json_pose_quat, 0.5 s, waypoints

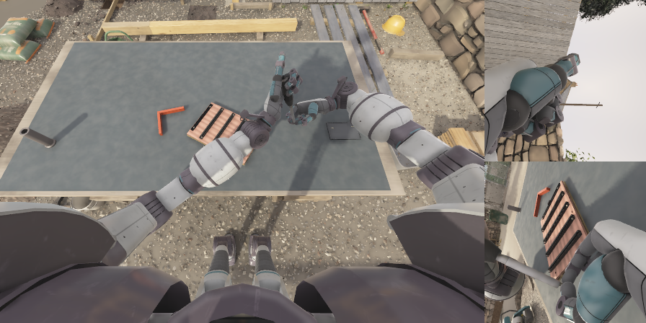R 543 -216 116, -82 57 0, 50 71 -49, 0, tips 25 49 133, 28 65 135, 9 56 79. L 578 -199 336, 3 -73 68, -99 7 11, 0, tips 84 -118 98, 31 -45 82, 7 -42 72. Base. Head 0 68. Camera 130 0 725, 38 0 -93, 0 -100 0
{"right": {"position": [0.543, -0.216, 0.116], "rotation": [0.705, -0.378, -0.598, -0.033], "gripper": 0.000, "thumb": [0.025, 0.049, 0.133], "index": [0.028, 0.065, 0.135], "middle": [0.009, 0.056, 0.079]}, "left": {"position": [0.578, -0.199, 0.336], "rotation": [0.685, 0.308, -0.255, 0.609], "gripper": 0.000, "thumb": [0.084, -0.118, 0.098], "index": [0.031, -0.045, 0.082], "middle": [0.007, -0.042, 0.072]}, "base": [0.000, 0.000, 0.000], "head": [0.002, 1.185]}

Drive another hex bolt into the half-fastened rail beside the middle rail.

{"right": {"rotation": [0.705, -0.378, -0.599, -0.033], "thumb": [0.026, 0.053, 0.131], "index": [0.028, 0.063, 0.134], "middle": [0.009, 0.056, 0.078]}, "left": {"position": [0.580, -0.194, 0.348], "rotation": [0.688, 0.302, -0.256, 0.608], "thumb": [0.083, -0.118, 0.098], "index": [0.032, -0.046, 0.077], "middle": [0.007, -0.046, 0.070]}, "base": [0.001, 0.000, 0.000]}
